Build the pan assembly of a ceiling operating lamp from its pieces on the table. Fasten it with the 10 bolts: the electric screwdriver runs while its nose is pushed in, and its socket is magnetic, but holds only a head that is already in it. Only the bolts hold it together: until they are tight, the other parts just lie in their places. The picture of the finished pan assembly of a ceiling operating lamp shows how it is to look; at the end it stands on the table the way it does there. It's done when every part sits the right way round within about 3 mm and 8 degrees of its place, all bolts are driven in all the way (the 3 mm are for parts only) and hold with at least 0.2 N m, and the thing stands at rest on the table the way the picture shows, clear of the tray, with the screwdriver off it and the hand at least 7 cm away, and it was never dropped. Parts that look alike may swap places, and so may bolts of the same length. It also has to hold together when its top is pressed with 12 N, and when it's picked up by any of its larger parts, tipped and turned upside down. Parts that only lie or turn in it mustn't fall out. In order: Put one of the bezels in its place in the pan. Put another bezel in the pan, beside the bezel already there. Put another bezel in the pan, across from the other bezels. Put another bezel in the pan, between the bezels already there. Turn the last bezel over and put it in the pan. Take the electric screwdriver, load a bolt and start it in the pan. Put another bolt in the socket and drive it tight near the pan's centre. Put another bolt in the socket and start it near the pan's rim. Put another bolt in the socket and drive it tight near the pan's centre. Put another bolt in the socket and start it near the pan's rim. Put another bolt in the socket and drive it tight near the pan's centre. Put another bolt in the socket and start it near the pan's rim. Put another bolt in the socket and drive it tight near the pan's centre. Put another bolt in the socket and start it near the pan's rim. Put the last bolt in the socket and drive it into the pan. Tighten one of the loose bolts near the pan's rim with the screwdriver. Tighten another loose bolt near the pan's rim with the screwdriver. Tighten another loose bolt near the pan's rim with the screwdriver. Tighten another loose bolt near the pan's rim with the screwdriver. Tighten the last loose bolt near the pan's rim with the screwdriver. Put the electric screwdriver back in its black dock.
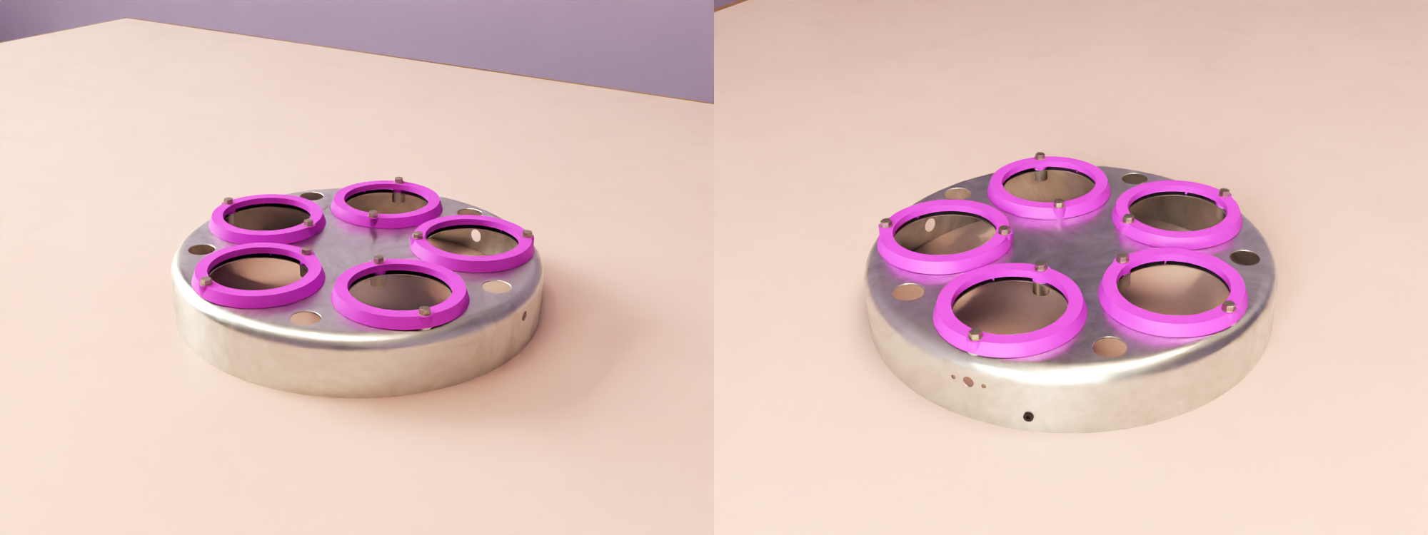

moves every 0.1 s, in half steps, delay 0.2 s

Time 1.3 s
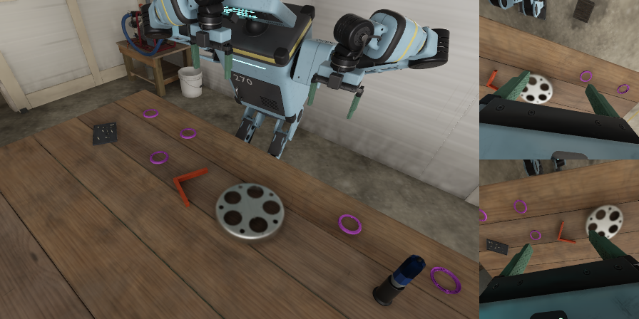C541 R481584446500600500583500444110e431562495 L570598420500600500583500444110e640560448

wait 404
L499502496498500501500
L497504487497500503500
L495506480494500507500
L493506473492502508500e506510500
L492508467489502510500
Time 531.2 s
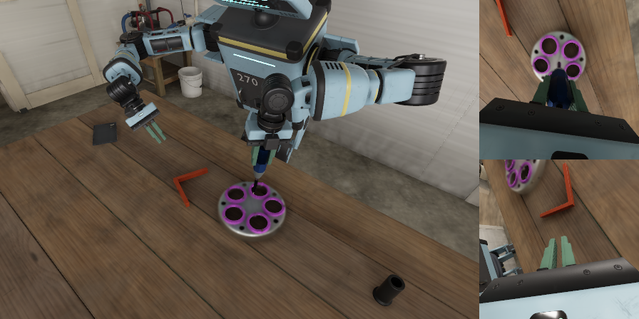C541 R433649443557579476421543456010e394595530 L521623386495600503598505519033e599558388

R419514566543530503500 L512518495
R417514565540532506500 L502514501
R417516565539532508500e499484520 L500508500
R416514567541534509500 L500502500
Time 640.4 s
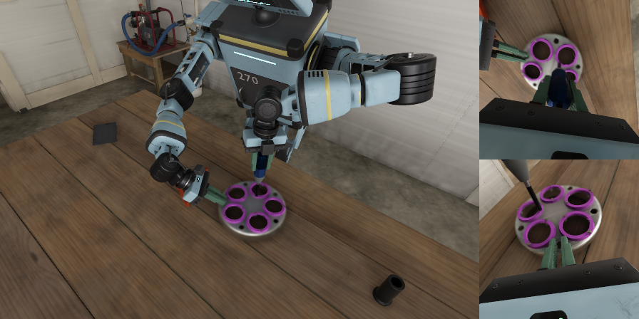C541 R494666387581558493491500400009e446615466 L520634394499600500598501520033e594557387

hold
hold
hold
hold
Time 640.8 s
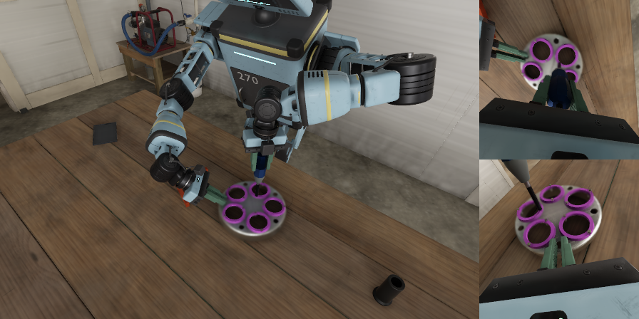C541 R494666387581558493491500400009e446615466 L520634394499600499598501520033e594557387

hold
hold
hold
hold
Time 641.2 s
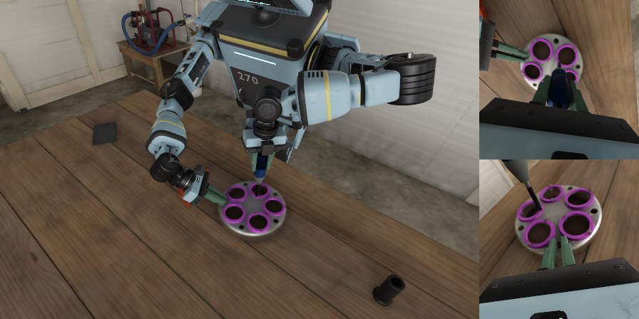C541 R494666387581558493491500400009e446615466 L520634394499600499598501520033e594557387

L500508500
hold
hold
L500502500
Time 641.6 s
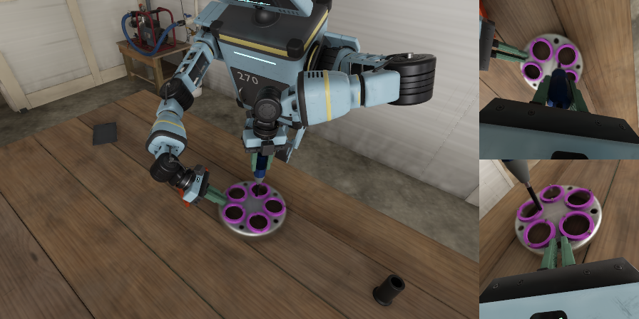C541 R494666387581558493491500400009e446615466 L520634394499600500598501520033e594558387

L501496498
L501496498
hold
hold
hold
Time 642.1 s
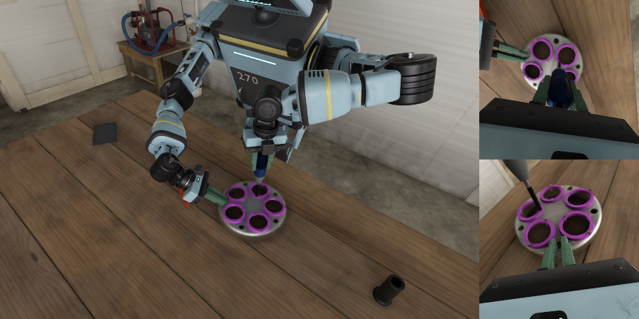C541 R494666387581558493492500400009e446615466 L520634394499600500598501520033e594557387

hold
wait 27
L508500494507500506500
L518502488511500515500
L527504482517500523500
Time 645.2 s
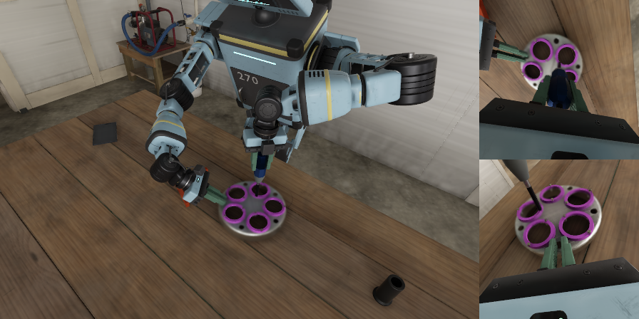C541 R494666387581558493492500400009e446615466 L520634394499600500598501520033e594557387

L533506478520500528500
L535510476522500528500
L535512476522500528500
L532512479518500525500
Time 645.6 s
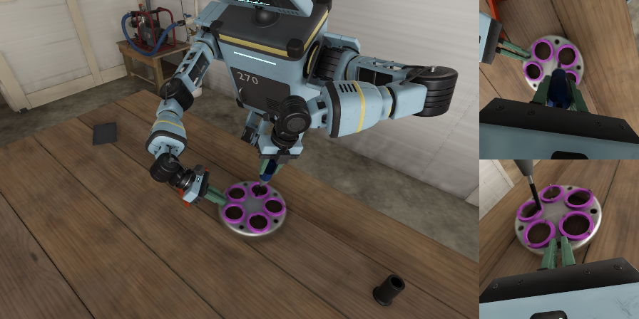C541 R494666387581558493491500400009e446615466 L526635390480597513596517521033e610565390

L527512482515500521500
L520510487511502515500
L515508489508502510500
L510502494505500505500
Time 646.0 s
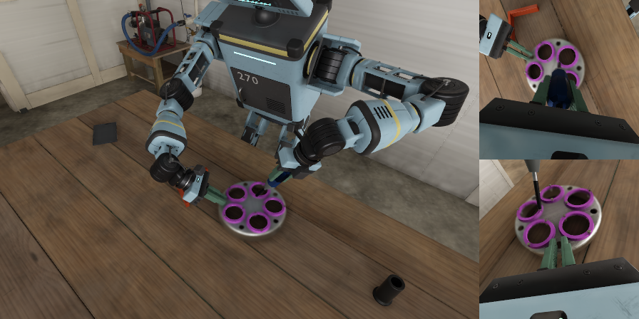C541 R494666387581558493491500400009e446615466 L533637385461589525591533525033e625574395

L505494495
L501484498499500498500
L494478498497500495500
L482476506496500493500e478476488
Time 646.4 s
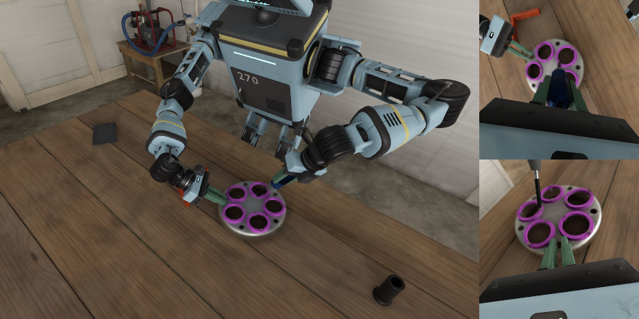C541 R494666387581558493491500400009e446615466 L535637384458587528590535525033e628576397

Re491506504 L467474514493500488500
L448478524488500482500e439460472
Re491508504 L434484532485500478500
R496514501501502504500 L420480537483500477500e389438467
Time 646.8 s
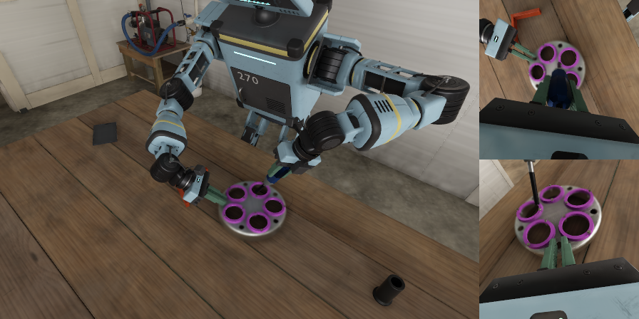C541 R494666387582557493491500400009e446615465 L530633387465591524593529524033e624572395

L417490540484500473500
L416488538484500475500
L420494537485500478500e364452498
L432496530487500480500
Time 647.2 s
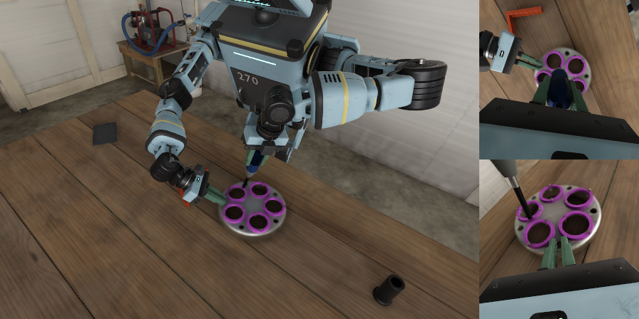C541 R494666387581558492491500400009e445615466 L513629395484598512597514521033e601560388

L448500524488500484500
L465504516492500490500
L477508510496502493500
L489506503
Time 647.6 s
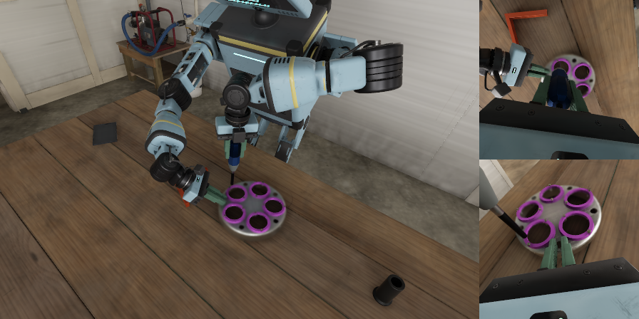C541 R494666387581558492491500400009e445615466 L499629401498600502598502520033e575553388

L496506501
hold
hold
hold
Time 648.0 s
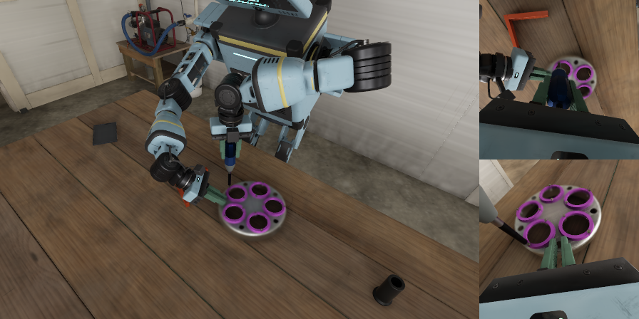C541 R494666387581558492491500400009e445615466 L497631402500600501598500519033e569553389

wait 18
L501504498
L501508496
hold
L499504498
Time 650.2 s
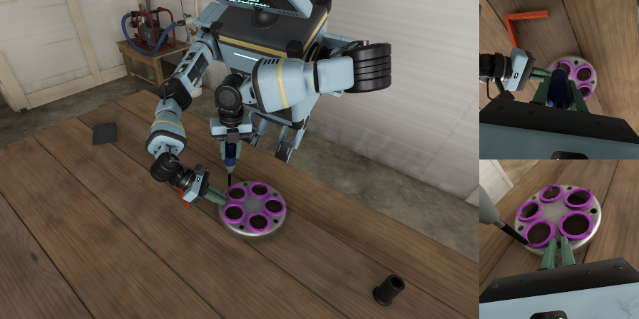C541 R494666387581558492491500400009e445615466 L497631402500600501598500519033e569553389

L498504499
L500504500
L500504500
L500506500
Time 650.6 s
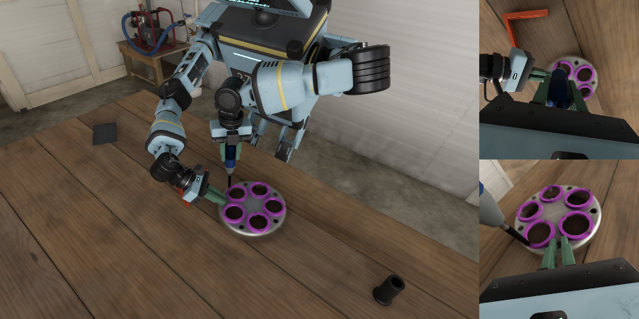C541 R494666387581558492491500400009e445615466 L497633402500600501598500519033e569554389

L498508499
L499510498
L499510498
L500510500
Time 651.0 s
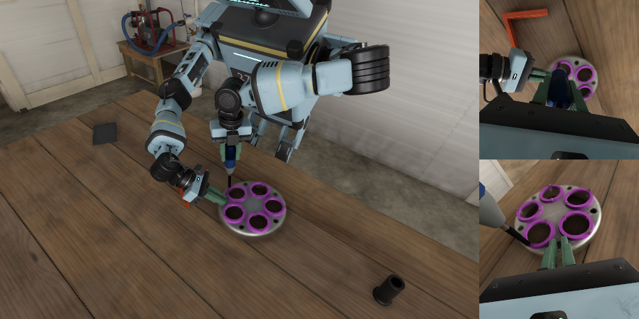C541 R494666387581558492491500400009e445615466 L497633402500600500598500519033e569554389

hold
hold
hold
hold
